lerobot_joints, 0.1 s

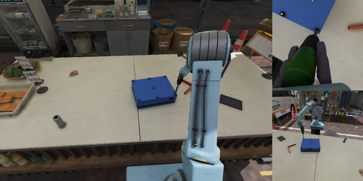R joints 5 40 -23 87 24 65 70, 640 -143 262, 24 24 -94, 71 -70 0, 30. Torso joints 546. Base. Camera 21 180 775, 69 -4 -72, -6 -100 0
{"j1.pos": 5.0, "j2.pos": 39.7, "j3.pos": -23.5, "j4.pos": 86.8, "j5.pos": 24.0, "j6.pos": 65.1, "j7.pos": 70.3, "grip.pos": 42, "t1.pos": 546.2, "forward.pos": 0.0, "left.pos": 0.0, "turn_left.pos": 0.0}

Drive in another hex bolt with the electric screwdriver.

{"j1.pos": 5.1, "j2.pos": 39.6, "j3.pos": -23.5, "j4.pos": 86.7, "j5.pos": 23.9, "j6.pos": 65.4, "j7.pos": 70.3, "grip.pos": 0, "t1.pos": 546.3, "forward.pos": 0.0, "left.pos": 0.0, "turn_left.pos": 0.0}
